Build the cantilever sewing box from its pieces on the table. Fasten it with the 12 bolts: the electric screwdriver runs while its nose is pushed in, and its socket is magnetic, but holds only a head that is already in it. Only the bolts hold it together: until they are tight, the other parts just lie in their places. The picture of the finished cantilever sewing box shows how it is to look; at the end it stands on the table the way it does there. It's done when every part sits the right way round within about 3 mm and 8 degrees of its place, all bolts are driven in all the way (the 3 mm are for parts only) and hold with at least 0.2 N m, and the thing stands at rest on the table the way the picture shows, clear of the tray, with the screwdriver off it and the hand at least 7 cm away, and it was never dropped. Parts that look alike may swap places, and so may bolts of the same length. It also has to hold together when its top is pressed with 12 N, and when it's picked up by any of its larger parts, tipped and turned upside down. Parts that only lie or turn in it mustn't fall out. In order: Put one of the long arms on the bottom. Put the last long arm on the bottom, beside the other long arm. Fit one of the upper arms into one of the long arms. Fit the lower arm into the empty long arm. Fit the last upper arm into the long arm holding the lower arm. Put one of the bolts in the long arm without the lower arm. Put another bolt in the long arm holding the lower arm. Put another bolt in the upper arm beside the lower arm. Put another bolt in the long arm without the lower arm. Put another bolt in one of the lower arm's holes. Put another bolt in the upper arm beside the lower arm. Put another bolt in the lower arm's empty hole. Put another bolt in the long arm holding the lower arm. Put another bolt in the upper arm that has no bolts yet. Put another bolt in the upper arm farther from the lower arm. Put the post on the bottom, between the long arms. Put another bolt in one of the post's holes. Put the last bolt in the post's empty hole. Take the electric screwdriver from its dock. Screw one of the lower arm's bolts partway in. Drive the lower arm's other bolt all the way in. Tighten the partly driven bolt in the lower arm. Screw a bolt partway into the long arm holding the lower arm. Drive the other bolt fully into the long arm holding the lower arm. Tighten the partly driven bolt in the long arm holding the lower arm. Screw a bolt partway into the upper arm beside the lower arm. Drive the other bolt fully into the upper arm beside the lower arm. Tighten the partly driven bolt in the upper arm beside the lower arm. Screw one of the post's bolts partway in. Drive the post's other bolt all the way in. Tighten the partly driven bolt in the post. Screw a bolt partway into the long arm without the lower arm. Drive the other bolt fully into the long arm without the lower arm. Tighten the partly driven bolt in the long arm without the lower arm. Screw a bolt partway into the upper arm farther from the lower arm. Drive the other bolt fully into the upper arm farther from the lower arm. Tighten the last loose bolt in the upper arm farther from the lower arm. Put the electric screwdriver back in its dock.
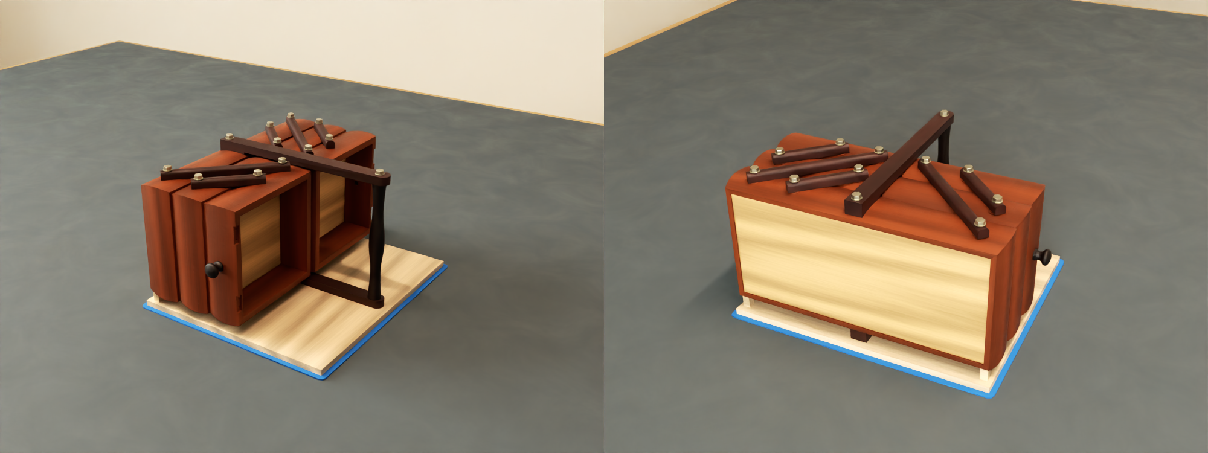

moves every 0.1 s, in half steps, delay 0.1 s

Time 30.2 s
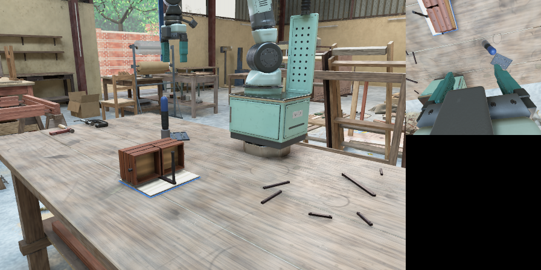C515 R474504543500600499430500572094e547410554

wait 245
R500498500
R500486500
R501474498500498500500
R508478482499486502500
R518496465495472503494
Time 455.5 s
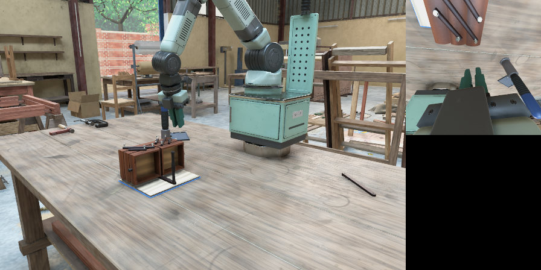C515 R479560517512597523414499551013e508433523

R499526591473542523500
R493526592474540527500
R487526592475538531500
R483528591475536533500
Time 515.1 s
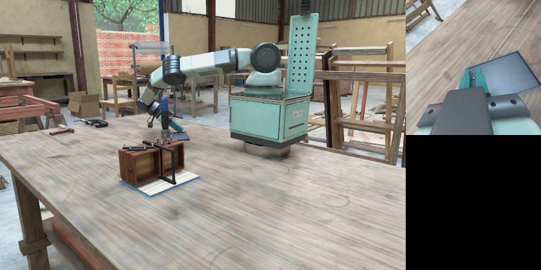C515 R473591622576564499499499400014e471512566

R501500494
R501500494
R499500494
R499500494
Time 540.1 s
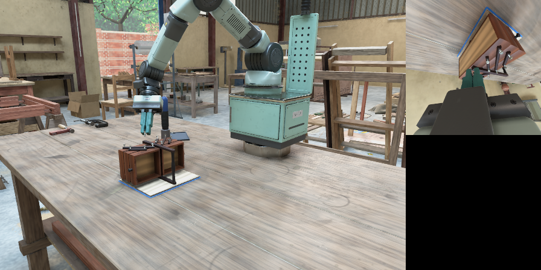C515 R452562493496585447600500493006e503449508

R500506490
R500506492
R501508496
R500506498
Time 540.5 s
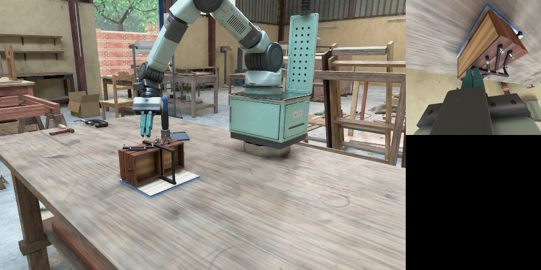C515 R452563491496585447600500493006e503450507

hold
R500502500
hold
R500502500
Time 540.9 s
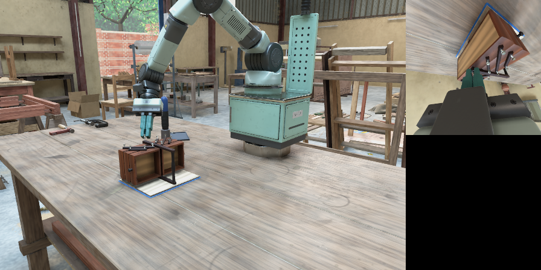C515 R452564491496585447600500493006e503450506

R500502500
R500502500
R500502500
R500502500
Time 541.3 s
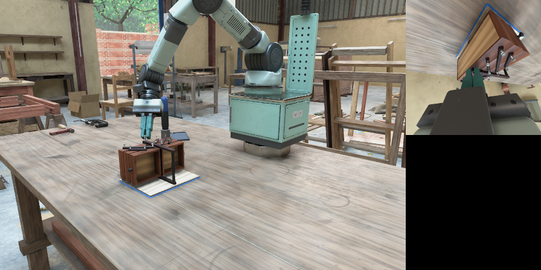C515 R452564491496585447600500493006e502451506

R500504500
R500504500
R500506500
hold
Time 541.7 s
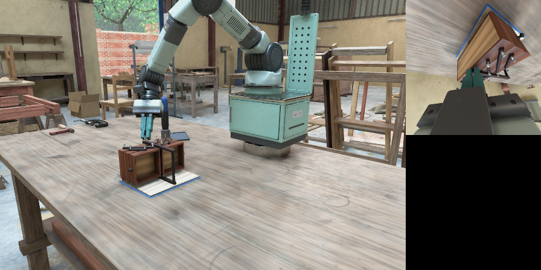C515 R452565491496585447600500493006e502451506

R500504500
hold
R500500500
hold
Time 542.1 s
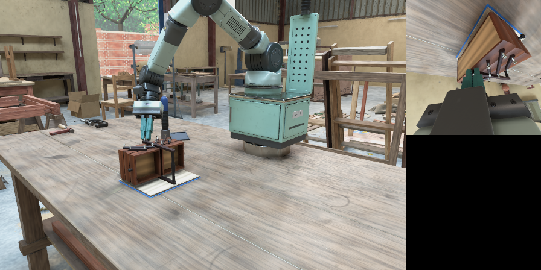C515 R452566491496585447600500493006e502452506

hold
hold
hold
hold
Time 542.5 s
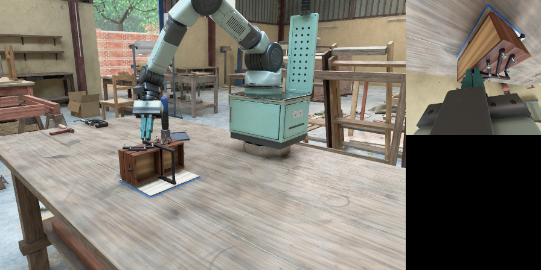C515 R452566491496585447600500493006e502452506

hold
hold
hold
hold
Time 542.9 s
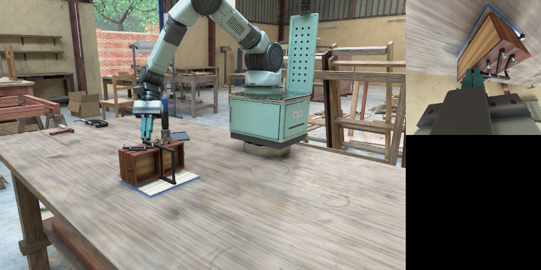C515 R452566491496585447600500493006e502451506

hold
hold
hold
hold
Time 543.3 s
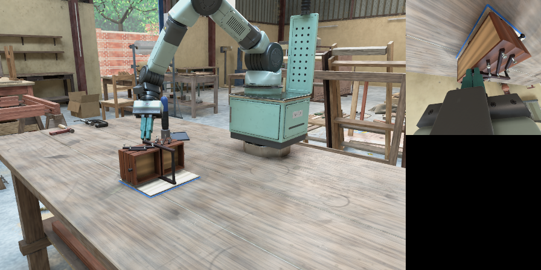C515 R452566491496585447600500493006e502452506

hold
hold
hold
hold
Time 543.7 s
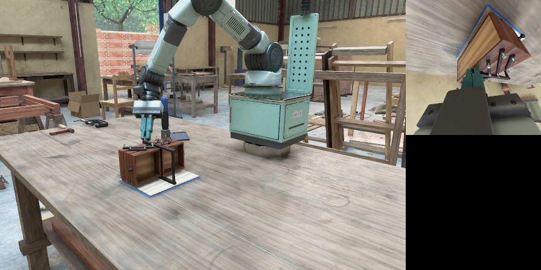C515 R452566491496585447600500493006e502452506

hold
hold
hold
hold
hold
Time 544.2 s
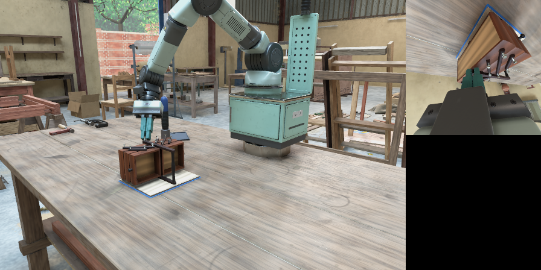C515 R452566491496585447600500493006e502452506

hold
hold
hold
hold
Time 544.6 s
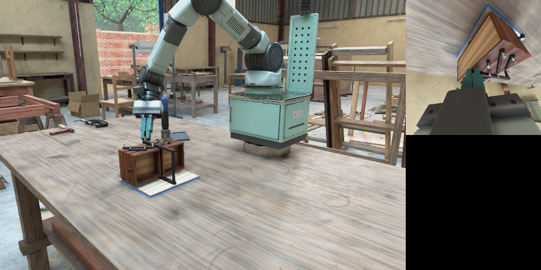C515 R452566491496585447600500493006e502452506

hold
hold
hold
hold
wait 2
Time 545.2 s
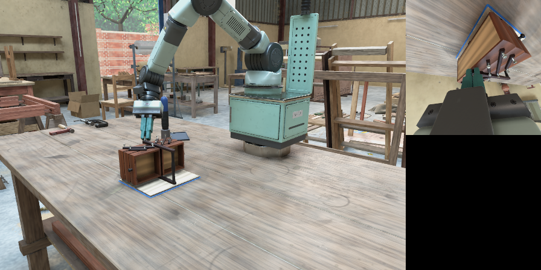C515 R452566491496585447600500493006e502452506

hold
hold
hold
hold
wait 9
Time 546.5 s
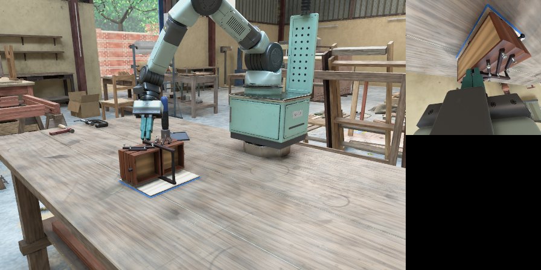C515 R452566491496585447600500493006e502452506

hold
hold
hold
hold
hold
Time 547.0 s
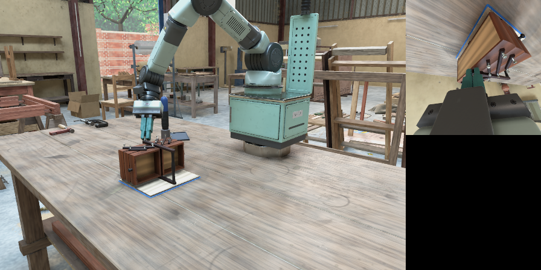C515 R452566491496585447600500493006e502452506

hold
hold
hold
hold
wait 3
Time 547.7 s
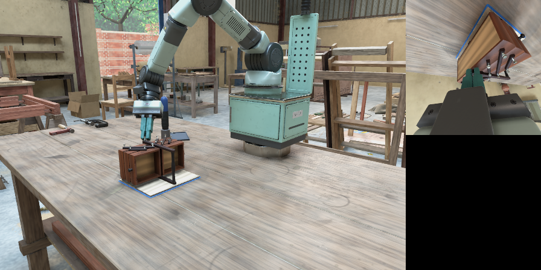C515 R452566491496585447600500493006e502452506

hold
hold
hold
hold
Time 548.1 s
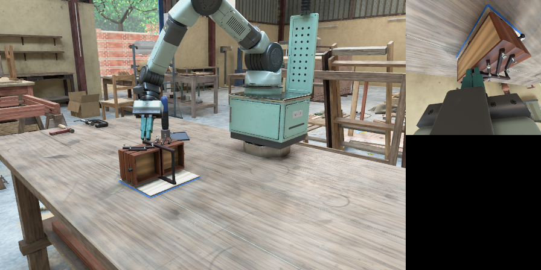C515 R452566491496585447600500493006e502452506

hold
hold
hold
hold
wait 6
